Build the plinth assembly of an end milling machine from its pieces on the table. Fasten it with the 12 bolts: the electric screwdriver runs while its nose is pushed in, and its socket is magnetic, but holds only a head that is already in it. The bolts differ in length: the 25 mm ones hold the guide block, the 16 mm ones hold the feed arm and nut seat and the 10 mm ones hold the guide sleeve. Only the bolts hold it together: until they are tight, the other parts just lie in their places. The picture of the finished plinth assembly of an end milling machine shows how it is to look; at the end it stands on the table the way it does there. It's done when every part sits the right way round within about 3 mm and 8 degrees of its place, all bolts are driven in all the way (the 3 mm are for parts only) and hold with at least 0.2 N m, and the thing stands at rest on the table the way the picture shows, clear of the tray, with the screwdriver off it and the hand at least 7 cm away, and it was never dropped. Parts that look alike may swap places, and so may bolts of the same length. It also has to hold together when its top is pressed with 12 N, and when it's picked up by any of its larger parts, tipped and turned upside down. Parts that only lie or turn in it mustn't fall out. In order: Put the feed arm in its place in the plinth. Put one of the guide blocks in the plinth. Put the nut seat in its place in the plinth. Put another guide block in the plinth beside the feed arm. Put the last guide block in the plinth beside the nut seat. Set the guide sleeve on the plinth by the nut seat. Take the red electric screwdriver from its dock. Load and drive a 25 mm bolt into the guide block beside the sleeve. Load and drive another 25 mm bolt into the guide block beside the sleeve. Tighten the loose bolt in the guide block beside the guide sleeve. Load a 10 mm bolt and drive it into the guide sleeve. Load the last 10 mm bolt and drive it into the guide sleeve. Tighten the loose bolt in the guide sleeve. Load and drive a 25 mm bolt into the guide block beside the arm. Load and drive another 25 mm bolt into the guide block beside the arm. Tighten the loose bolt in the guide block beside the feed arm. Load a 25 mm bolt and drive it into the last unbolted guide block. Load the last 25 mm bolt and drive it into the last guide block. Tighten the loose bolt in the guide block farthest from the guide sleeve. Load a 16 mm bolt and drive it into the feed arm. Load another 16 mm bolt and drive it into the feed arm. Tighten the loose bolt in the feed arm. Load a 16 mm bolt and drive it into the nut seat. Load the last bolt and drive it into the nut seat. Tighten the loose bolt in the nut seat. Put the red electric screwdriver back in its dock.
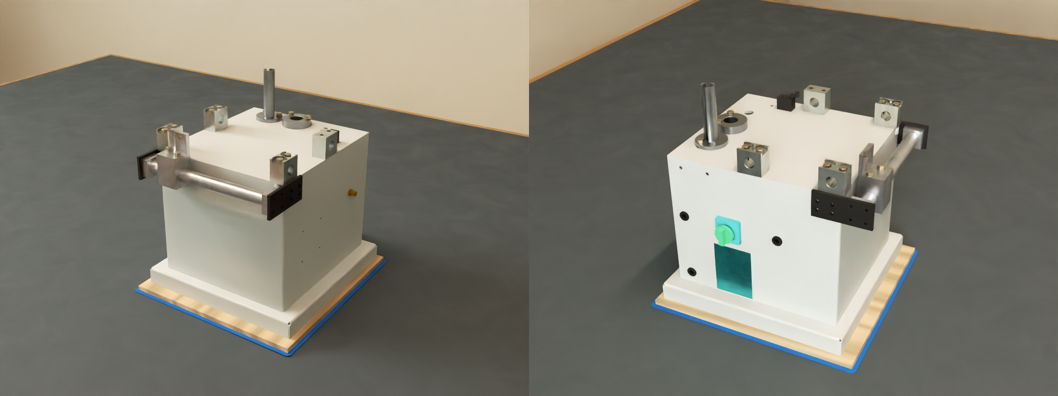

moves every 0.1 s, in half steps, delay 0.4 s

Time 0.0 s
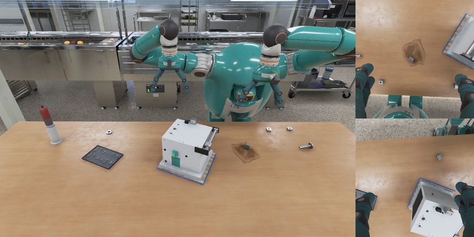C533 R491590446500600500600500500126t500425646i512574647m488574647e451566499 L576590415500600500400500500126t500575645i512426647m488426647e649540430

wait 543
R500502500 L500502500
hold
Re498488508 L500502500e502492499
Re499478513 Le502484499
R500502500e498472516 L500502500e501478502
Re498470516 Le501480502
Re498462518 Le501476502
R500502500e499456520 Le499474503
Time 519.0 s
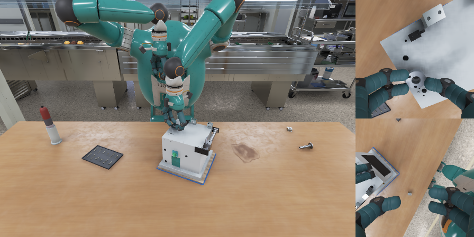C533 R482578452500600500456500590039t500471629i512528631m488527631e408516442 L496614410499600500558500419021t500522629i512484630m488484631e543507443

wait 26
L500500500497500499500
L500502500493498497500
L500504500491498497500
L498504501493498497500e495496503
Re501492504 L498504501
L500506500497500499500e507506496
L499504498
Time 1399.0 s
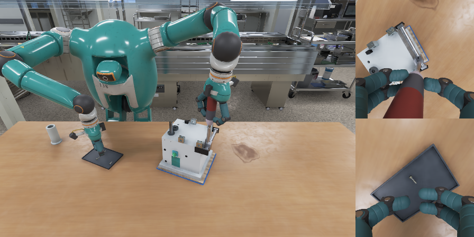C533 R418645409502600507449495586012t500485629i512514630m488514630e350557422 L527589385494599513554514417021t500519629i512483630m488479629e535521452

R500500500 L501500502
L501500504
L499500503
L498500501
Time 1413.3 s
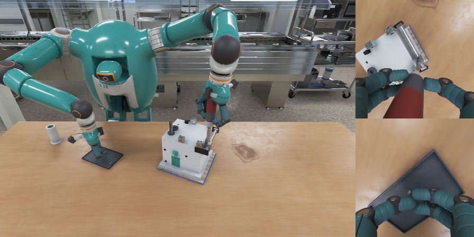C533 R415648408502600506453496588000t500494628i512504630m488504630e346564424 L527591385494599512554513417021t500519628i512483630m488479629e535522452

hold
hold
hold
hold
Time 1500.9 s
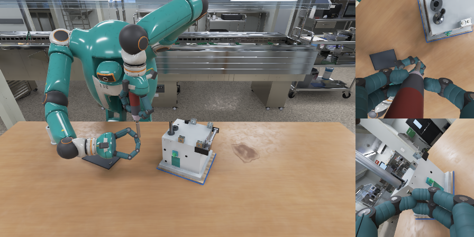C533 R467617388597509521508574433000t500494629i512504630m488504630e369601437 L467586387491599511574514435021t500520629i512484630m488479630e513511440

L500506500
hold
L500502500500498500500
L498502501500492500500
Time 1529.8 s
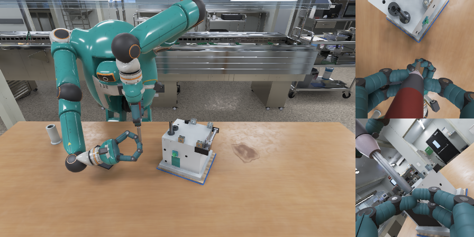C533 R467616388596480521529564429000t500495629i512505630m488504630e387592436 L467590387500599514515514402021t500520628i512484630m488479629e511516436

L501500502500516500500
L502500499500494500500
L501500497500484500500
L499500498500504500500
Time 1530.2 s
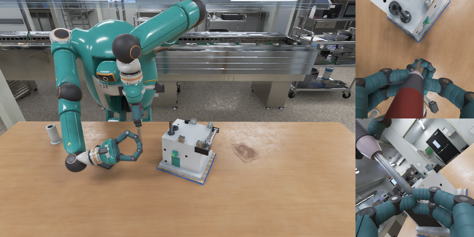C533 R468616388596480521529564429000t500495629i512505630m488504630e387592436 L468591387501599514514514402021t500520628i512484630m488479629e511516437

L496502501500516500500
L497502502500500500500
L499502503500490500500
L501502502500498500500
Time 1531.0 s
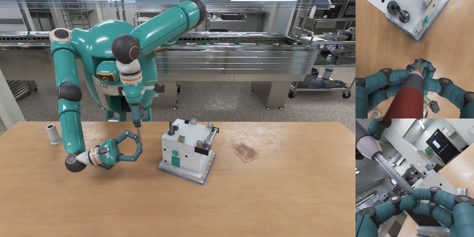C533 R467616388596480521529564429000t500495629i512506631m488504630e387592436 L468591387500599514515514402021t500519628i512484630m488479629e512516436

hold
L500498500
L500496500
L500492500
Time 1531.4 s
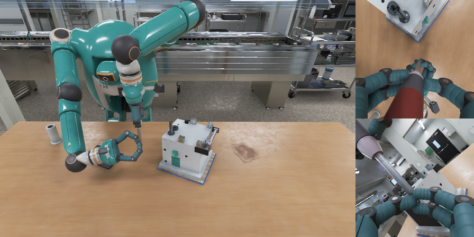C533 R467617388596480521529564429000t500495629i512506631m488504630e387592436 L467591386501599514515514402021t500519628i512484630m488479629e511517436

L500490500
L500488500
R500502500501500502500 L501488502
hold
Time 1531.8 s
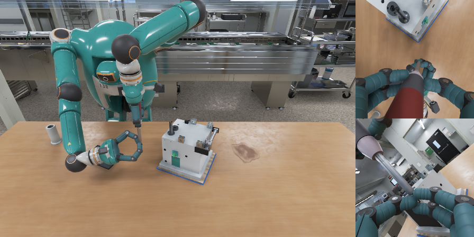C533 R467616388596480521529564429000t500495629i512506631m488504630e387592436 L467591386501599514515514402021t500520628i512484630m488479629e511516436

hold
hold
hold
hold
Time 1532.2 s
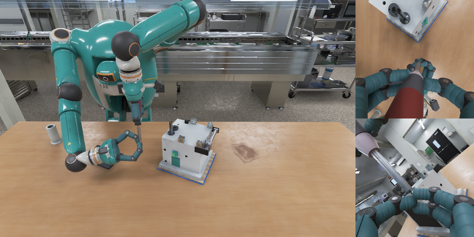C533 R468616388596481521529565429000t500495629i512505630m488504630e387592436 L468589387501599514515514402021t500520628i512484630m488479629e512516437

hold
hold
hold
hold
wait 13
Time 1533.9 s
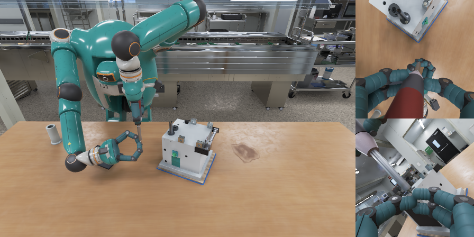C533 R468616388596481521528565429000t500495629i512505630m488504630e387592436 L468589387501599514515514402021t500520628i512484630m488479629e512516437

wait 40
Rt500501500m500499500e492508503
Rt500499500i500501500m500501500
R498500501t500497500i500503500m500503500
Rt500496500i500504500m500504500
Rt500493501i500507500m500508500
Rt500493500i500506500m500507500
Rt500495500
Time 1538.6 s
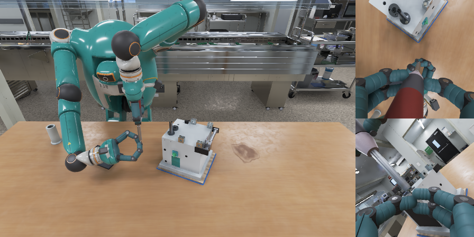C533 R468616388596481521528565429000t500494629i512505630m488504631e386593437 L468589386501599514515514402021t500520628i512484630m488479629e512516437

Rm500503500
hold
Rt500496500i500505500m500505500
Rt500490501i500510500m500509500 L498494501
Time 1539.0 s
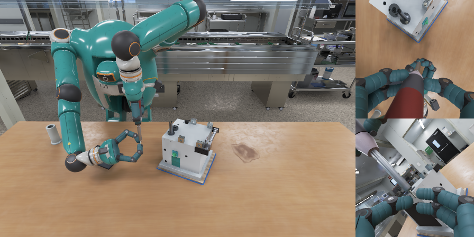C533 R467616388596481521528565429007t500487629i512512630m488511630e386593437 L468589387501599514515514402021t500519628i512484630m488479629e511516437

Rt500496500i500504500m500504500 L498488501
Rt500492500i500508500m500508500 L500482500
R497502499t500497500i500503500m500503500 L502478503
R490508499t500495501i500505500m500506500e503494498 L504474521500494500500
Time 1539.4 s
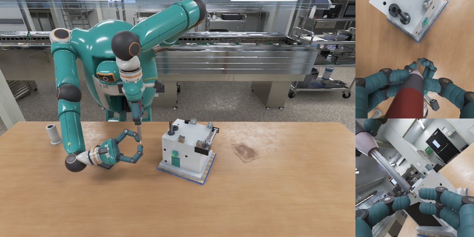C533 R467616388596481521528565429017t500482629i512517630m488516630e386593437 L468589387501599514515514402021t500519628i512484630m488479629e511516437

R481510496t500501500i500499500m500499500 L508474538500490500500
R478510496503500505500i500499500m500499500e463530506 L516480545500486500500
R478512500507500510500 L521486546500484500500
R476512504508500512500 L522490543500484500500
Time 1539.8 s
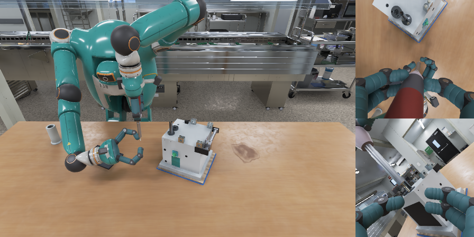C533 R466617387596481521528565429030t500476630i512523630m488523630e386592436 L468584388500599514516514402021t500519628i512484630m488479629e513514439

R474508505511500517500t500504500i500495500m500495500 L525492541500484500500
R474506508518502524500 L534494537501482502500e536490536
R473506513523504530500t500504500i500495500m500495500e415530514 L541498533503482501500
R474502515524504532500t500503500i500496500m500496500 L543496529500482500500e536498539
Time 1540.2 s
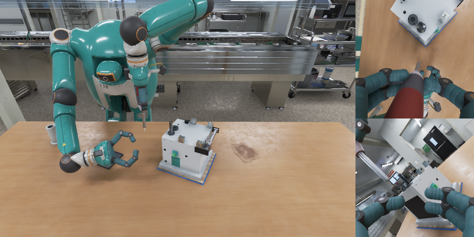C533 R462619387597485520525568431027t500477629i512522630m488522630e379599438 L471582397499599513526513404021t500519628i512484630m488479629e519511444

R470524523535508542500t500503500i500497500m500497500e400522502 L555514528503480498500
R463490513541516550500t500503500 L568490519498478501500e546500554
R458524528552524556500t500500499e387460479 L573522516504478499500
R463496517548530554500t500503498i500496499m500496499 L554506505498484501500e525502534
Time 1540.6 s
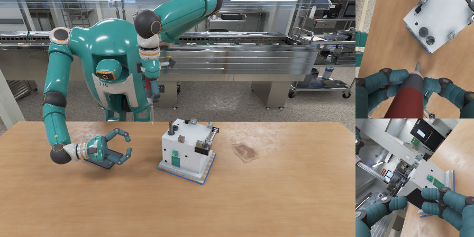C533 R456624390598504517507583444018t500482629i512516630m488516630e360607443 L480583406497599515540515409021t500519629i512484630m488479629e529511453

R466536528556534551500t500505497i500494498m500494498e423428460 L536538503503490498500
R472492509543540543500 L513502494e502492513
R473536525548542543500t500499502i500502501m500502501e468418459 L505530504
R480492506537544538500 Le494486506
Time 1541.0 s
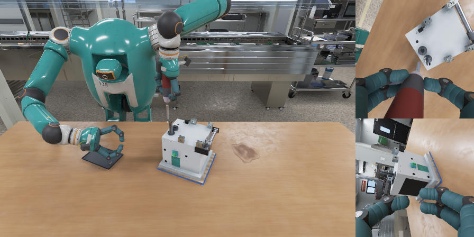C533 R448627394592538508465591477013t500484629i512514630m488514630e339597439 L494585409495599515553515416021t500519629i512484630m488479629e538514461

R479532519544546538500e507422464 L502516503504500499500
R485500503538548535500 Le495488503
R483530514542552537500e532442472
R488508503536556536500 Le498492504
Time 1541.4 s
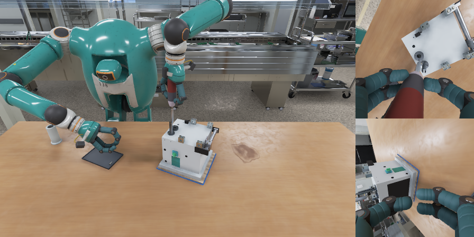C533 R442630397577563498438576520009t500486629i512512630m488512630e331577431 L496587409495599514554514417021t500519628i512484630m488479629e539515462

R487526509538562539500
R491516504534568540500
R490528507535572542500
R492526503531572542500
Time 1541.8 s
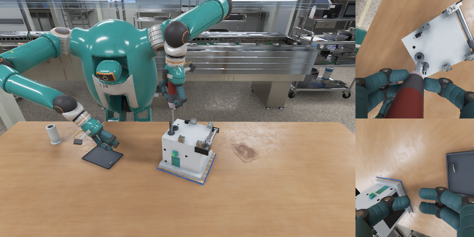C533 R438633398557582493438548562012t500485630i512514631m488514630e337562426 L496587408495599514554514417021t500519628i512484630m488479629e539514462

R496526501523564538500 L500498500
R497528502518552531500
R498526504511534519500
R498522501504516509500
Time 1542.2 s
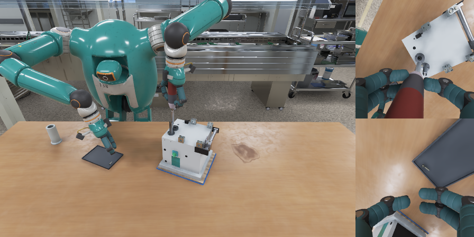C533 R435638399526596493471514594012t500485630i512514631m488514631e352556422 L496587408495599513554514417021t500519628i512484630m488479629e538514462

R498514501
hold
R501500502500500500500
R500500500
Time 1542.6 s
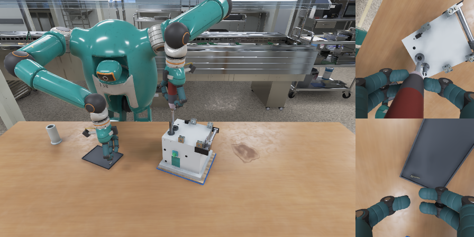C533 R434643399509600497496503600012t500485630i512514631m488514631e362557422 L496586408495599513554514417021t500519628i512484630m488479629e538514462

hold
hold
hold
hold
hold
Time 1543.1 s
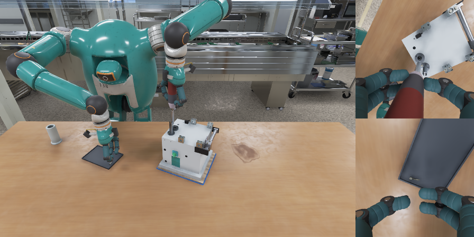C533 R434644399508600498496503600012t500485630i512514631m488514631e363558422 L496586408495599513554514417021t500519628i512484630m488479629e538514462

hold
hold
hold
hold
hold
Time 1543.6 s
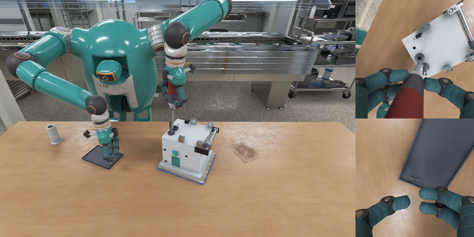C533 R434644399508600498496503600012t500485630i512514631m488514631e363558422 L496586408495599513554514417021t500519628i512484630m488479629e538514462

hold
hold
hold
hold
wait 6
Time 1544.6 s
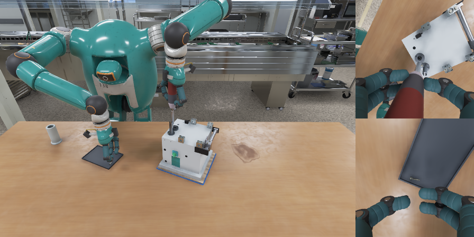C533 R434644399508600497496503600012t500485630i512514631m488514631e363558422 L496586408495599513554514417021t500519628i512484630m488479629e538514462

hold
hold
hold
hold
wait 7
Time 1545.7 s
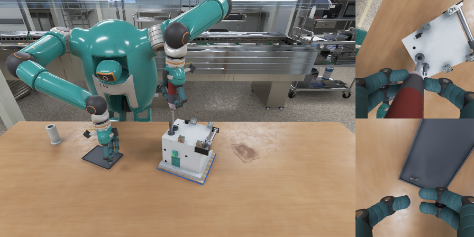C533 R434644399508600498496503600012t500485630i512514631m488514631e363558422 L496586408495599513554514417021t500519628i512484630m488479629e538514462

hold
hold
hold
hold
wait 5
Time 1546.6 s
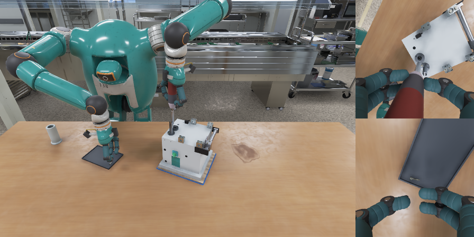C533 R434644399508600498496503600012t500485630i512514631m488514631e363558422 L496586408495599513554514417021t500519628i512484630m488479629e538514462

hold
hold
hold
hold
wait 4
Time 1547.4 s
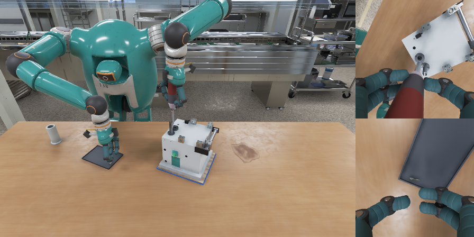C533 R434644399508600498496503600012t500485630i512514631m488514631e363558422 L496586408495599513554514417021t500519628i512484630m488479629e538514462

hold
hold
hold
hold
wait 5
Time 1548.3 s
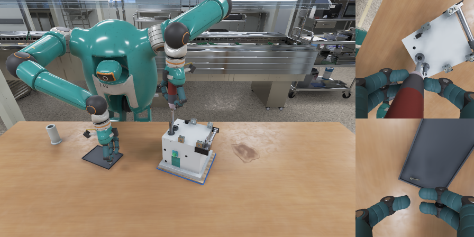C533 R434644399508600497496503600012t500485630i512514631m488514631e363558422 L496586408495599513554514417021t500519628i512484630m488479629e538514462

hold
hold
hold
hold
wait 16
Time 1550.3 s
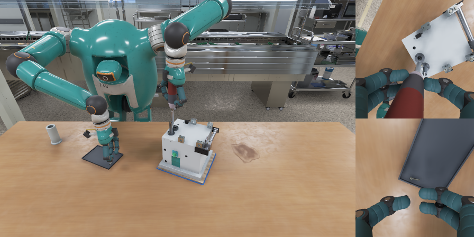C533 R434644399508600498496503600012t500485630i512514631m488514631e363558422 L496586408495599513554514417021t500519628i512484630m488479629e538514462

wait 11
L500500500
L497502499
L497502499497500499500
L498502501
L500500500500500500500
L500502500
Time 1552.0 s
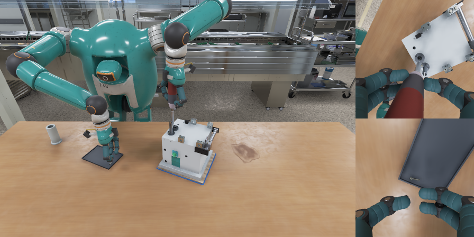C533 R434644399508600497496503600012t500485630i512514631m488514631e363558422 L495587408495599513554514417021t500519628i512484630m488479629e538514462

L498504501
L499506503
L501506502
L500506500
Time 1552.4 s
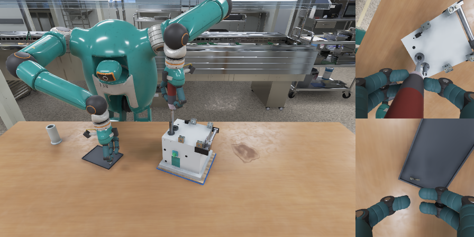C533 R434644399508600497496503600012t500485630i512514631m488514631e363558422 L495588408495599513554513417021t500519628i512484630m488479629e538514462

L497504499
L497502499
hold
L501498497
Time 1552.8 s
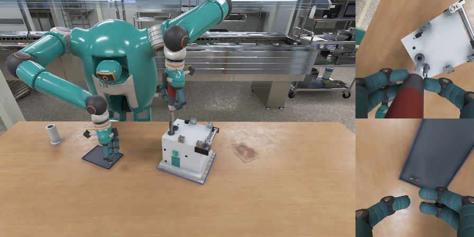C533 R434644399508600497496503600012t500485630i512514631m488514631e363558422 L495589409495599513554513417021t500519628i512484630m488479629e539514462

L503498498
L504500499
L502500503
hold
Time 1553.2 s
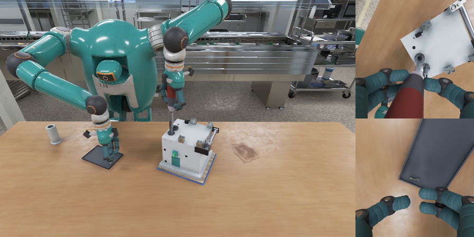C533 R434644399508600497496503600012t500485630i512514631m488514631e363558422 L495590408495599513554513417021t500519628i512484630m488479629e538514461

L497500502
L496500501
L496500498
L499500496
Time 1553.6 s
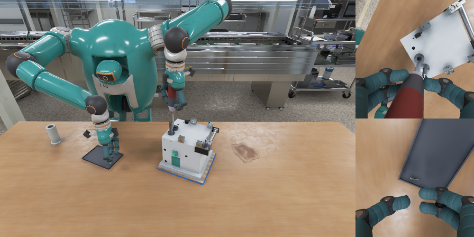C533 R434644399508600497496503600012t500485630i512514631m488514631e363558422 L495590409495599513554513417021t500519628i512484630m488479629e539515462

L503500498
L504502499
L501502502
hold
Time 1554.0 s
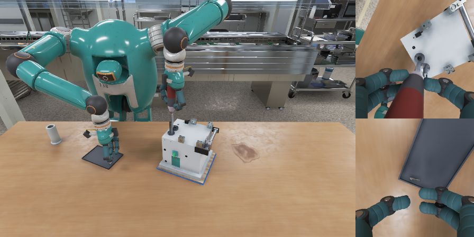C533 R434644399508600497496503600012t500485630i512514631m488514631e363558422 L495590408495599513554513417021t500519628i512484630m488479629e538514461

L498502501
Lt500489495
hold
hold
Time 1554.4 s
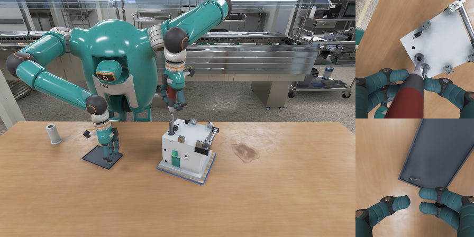C533 R434644399508600497496503600012t500485630i512514631m488514631e363558422 L495590408495599513554513417021t500519628i512484630m488479629e539515461

hold
hold
hold
hold
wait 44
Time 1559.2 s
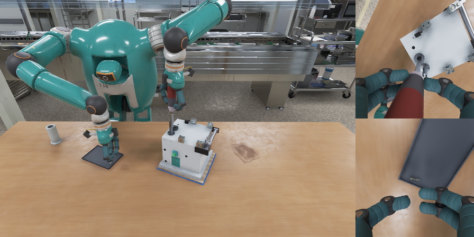C533 R434644399508600497496503600012t500485630i512514631m488514631e363558422 L495590408495599512554513417021t500519628i512484630m488479629e539515461

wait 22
Rt500501500
R497506499503502501500
R494512499504502499500t500502500i500498500m500498500 L501504502
R493522500508504497500t500502499i500499499m500499499 L501506502
R491530501511508498500t500504498i500497499m500497499 L501508502
R494532502t500501500i500499500m500499500 L501510502
R496526501504504499500t500499501 L500510500
R498520501502502499500 L500510500
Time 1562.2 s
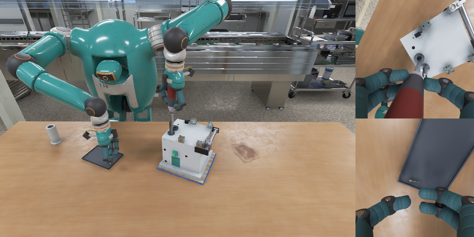C533 R433646399509600501498500600009t500486629i512513630m488513630e362560422 L495590408495599512554513417021t500519628i512484630m488479629e539515461

R499514498 L498510501
hold
R502502499
L500508500
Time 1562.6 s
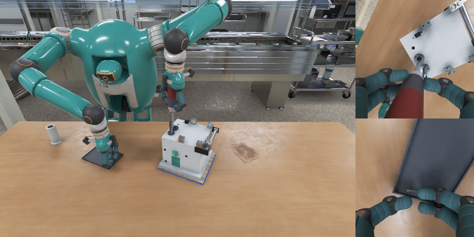C533 R432652400510599504501495600008t500487629i512512630m488512630e362565423 L495591408495599512554513417021t500519628i512484630m488479629e539515461

hold
hold
hold
hold
